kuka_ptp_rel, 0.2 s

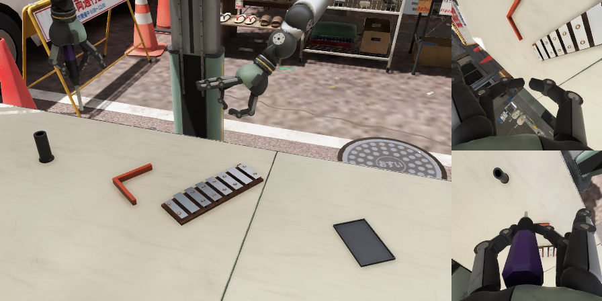R joints 111 9 -127 80 -70 30 10, 570 -111 341, -11 -12 -99, -83 55 3, 20, tips 0 -21 144, 23 87 142, 0 17 144, -23 78 145. L joints 45 82 -72 109 -25 6 37, 531 324 255, 49 -52 -70, -11 76 -64, 6, tips 0 13 129, 23 -103 129, 0 -11 130, -23 -100 132. Torso joints 887. Base. Camera 1512 609 808, -80 -23 -56, -28 96 1

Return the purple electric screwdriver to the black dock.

R: PTP_REL {A1 -2.19, A2 3.72, A3 -1.77, A4 1.69, A5 2.08, A6 -3.40, A7 -1.43}
R: GRIP(5.0)
L: PTP_REL {A1 -0.03, A2 0.03, A3 -0.02, A4 -0.05, A5 0.06, A6 0.09, A7 -0.03}
L: GRIP(6.0)
